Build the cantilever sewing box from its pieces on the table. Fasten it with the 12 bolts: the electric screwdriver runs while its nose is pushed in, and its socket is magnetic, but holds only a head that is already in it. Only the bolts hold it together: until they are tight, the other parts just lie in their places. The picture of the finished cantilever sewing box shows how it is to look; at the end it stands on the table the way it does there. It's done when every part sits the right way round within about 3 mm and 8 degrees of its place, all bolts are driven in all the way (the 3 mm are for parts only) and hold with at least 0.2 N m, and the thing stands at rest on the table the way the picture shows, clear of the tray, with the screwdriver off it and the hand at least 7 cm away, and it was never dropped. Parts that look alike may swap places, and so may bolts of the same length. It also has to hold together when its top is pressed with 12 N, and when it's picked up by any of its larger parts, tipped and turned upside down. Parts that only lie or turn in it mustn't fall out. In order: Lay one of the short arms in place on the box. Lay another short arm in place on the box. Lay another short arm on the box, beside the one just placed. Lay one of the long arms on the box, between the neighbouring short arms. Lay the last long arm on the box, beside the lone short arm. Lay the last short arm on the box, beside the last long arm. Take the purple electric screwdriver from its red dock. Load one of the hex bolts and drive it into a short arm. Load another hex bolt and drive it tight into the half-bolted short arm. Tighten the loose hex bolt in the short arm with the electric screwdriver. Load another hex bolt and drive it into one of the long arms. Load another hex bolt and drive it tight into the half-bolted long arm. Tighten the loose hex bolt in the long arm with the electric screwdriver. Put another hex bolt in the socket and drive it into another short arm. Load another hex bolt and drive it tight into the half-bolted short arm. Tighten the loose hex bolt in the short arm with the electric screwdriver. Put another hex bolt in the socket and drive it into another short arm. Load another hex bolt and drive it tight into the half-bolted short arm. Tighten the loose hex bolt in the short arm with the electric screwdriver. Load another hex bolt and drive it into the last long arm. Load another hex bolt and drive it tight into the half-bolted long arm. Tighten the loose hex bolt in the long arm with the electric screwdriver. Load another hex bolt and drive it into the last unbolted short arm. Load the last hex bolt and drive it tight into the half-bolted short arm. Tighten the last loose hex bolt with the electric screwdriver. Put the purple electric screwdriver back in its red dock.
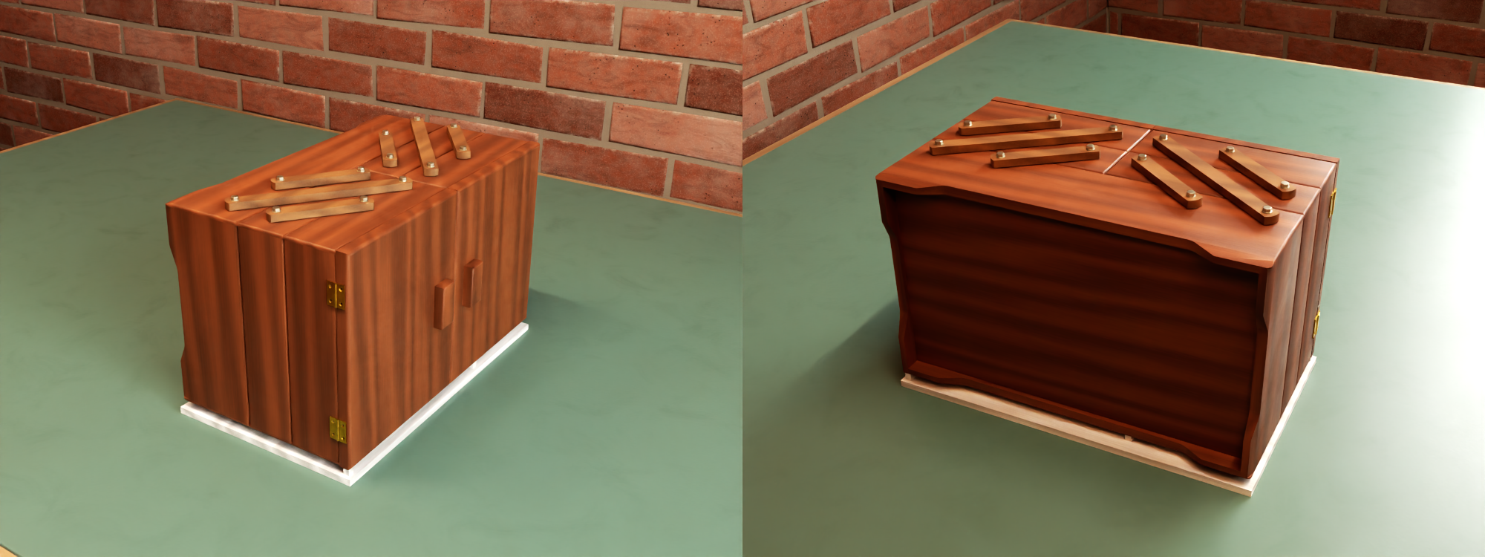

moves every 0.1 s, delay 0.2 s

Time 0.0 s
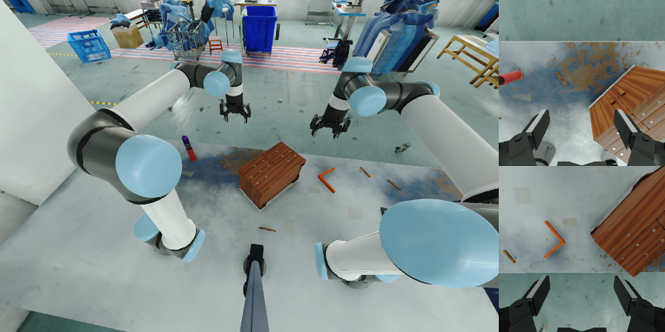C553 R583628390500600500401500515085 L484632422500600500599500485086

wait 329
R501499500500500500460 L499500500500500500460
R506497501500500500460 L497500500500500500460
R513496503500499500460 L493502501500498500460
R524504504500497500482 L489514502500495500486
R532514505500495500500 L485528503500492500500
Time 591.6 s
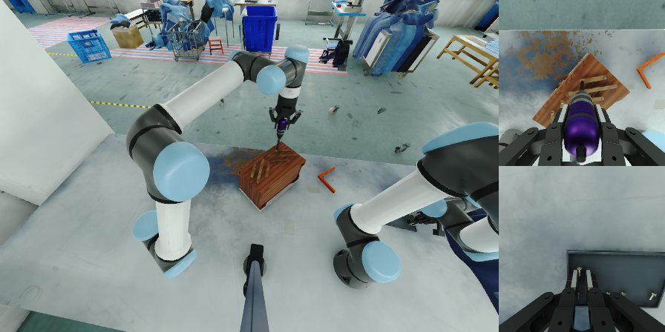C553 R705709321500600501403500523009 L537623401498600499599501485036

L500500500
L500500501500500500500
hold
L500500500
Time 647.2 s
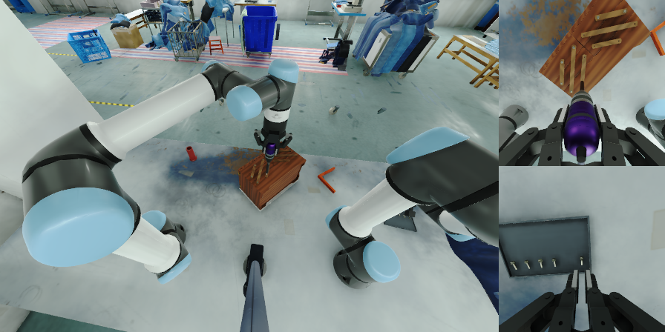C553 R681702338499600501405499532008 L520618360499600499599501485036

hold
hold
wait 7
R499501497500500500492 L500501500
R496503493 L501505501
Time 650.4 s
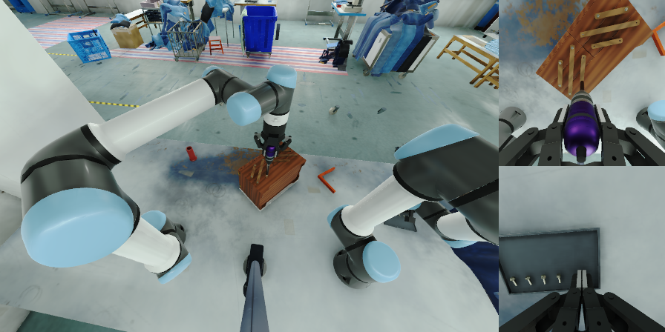C553 R683707334499600501405499532000 L521622361500600499599500485036

R505501499
R503498499
R501492499
R501486500
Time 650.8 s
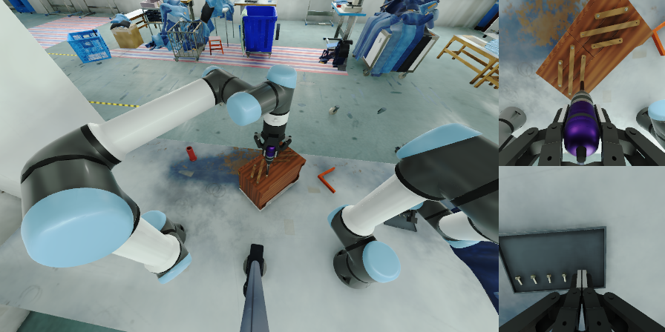C553 R685707333499600501405499532000 L521622361500600499599500485036

R500486500
R499490500
hold
R500499500
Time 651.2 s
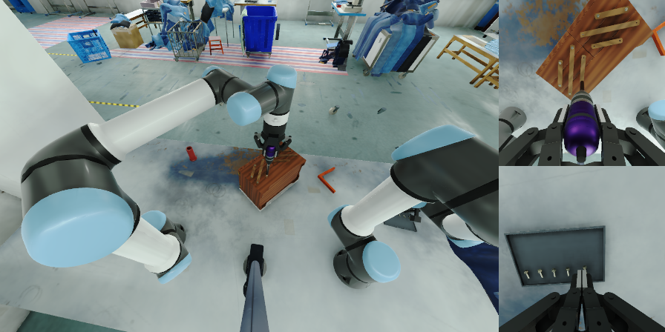C553 R685703333499600501405499532000 L521622361500600499599500485036

hold
hold
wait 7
R500500499500500500514
R503496499500499500510 L499499500
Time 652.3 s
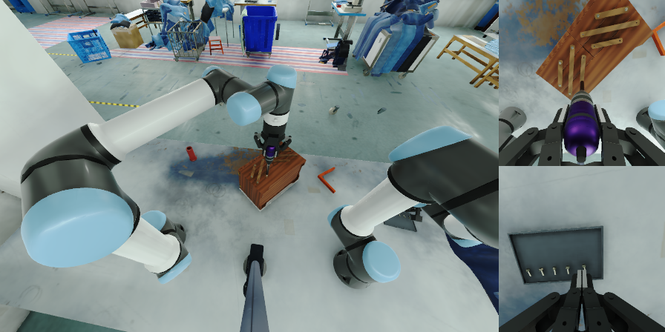C553 R685702333499600501405499532000 L521622361500600499599500485036

R508490500 L498499500
R512484500500498500500
R514481499500496500500
R515482499500496500500
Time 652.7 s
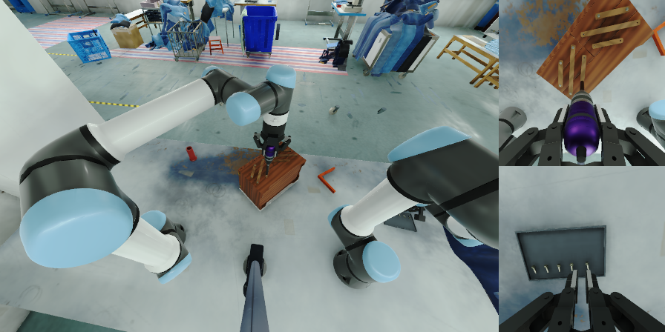C553 R686700333499600501405499531010 L520622361500600499599500485036

R514486499500497500500
R511495500500498500500
R507503501
R504506501499499500500
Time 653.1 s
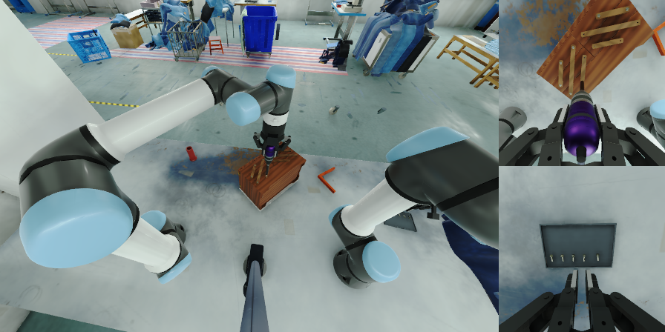C553 R693692333499600501403499526010 L520622361500600499599500485036

hold
hold
hold
hold
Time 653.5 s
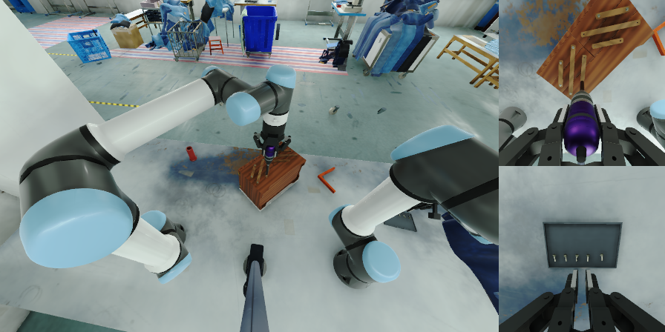C553 R694694333499600500403499525010 L520622361500600499599500485036

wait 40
L500500500
R497504502 L500500501
R495509505 L500500501
R494514506 L501501501
R494516505501499500500 L501501500
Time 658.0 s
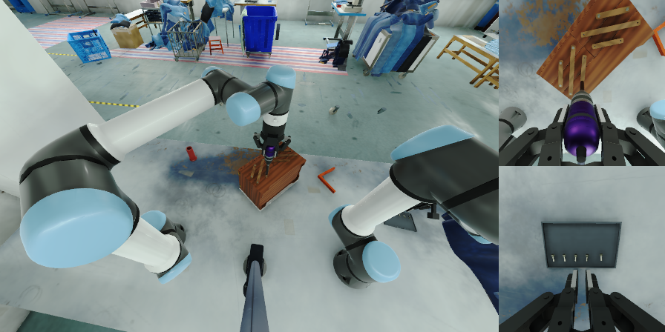C553 R694695333499600500403499525010 L520622361500600499599500485036

R496514504 L500501500
R498511502
L500500500
hold
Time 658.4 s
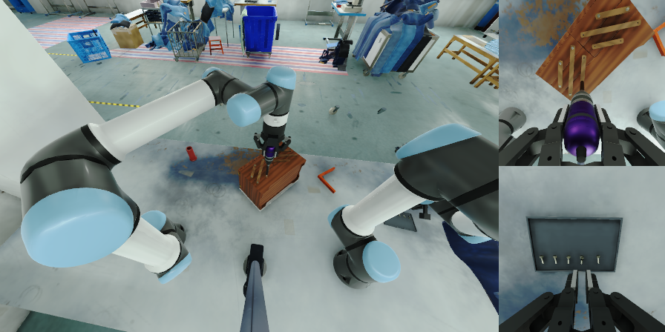C553 R692701336499600501403499524010 L520623361500600499599500485036

R500500500
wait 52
R500504499 L499499499
R500510498500502500500
R500514498500503500500 L499500499
